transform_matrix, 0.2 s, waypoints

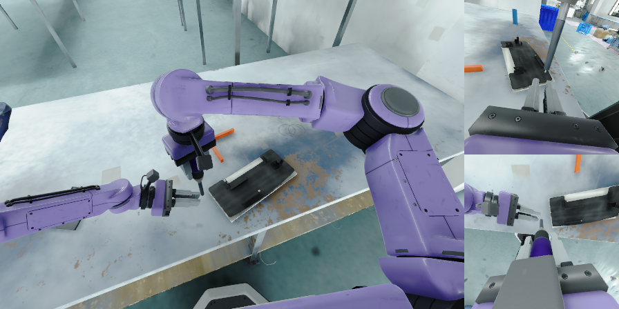R 417 38 251, 1 0 -100, 50 -87 0, 37. L 420 62 85, 0 -93 -36, -100 0 1, 14. Base. Camera 126 -10 663, 61 -8 -79, -14 -99 0
right matrix: 0.867 0.498 0.006 0.417 0.498 -0.867 0.004 0.038 0.007 -0.001 -1.000 0.251; gripper: 0.037
left matrix: 0.006 -1.000 0.000 0.420 -0.357 -0.002 -0.934 0.062 0.934 0.005 -0.357 0.085; gripper: 0.014
base: 0.000 0.000 0.000

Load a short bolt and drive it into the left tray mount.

right matrix: 0.867 0.498 0.007 0.417 0.498 -0.867 0.004 0.038 0.008 0.000 -1.000 0.253; gripper: 0.001
left matrix: -0.116 -0.993 0.004 0.422 -0.413 0.045 -0.910 0.099 0.903 -0.107 -0.416 0.086
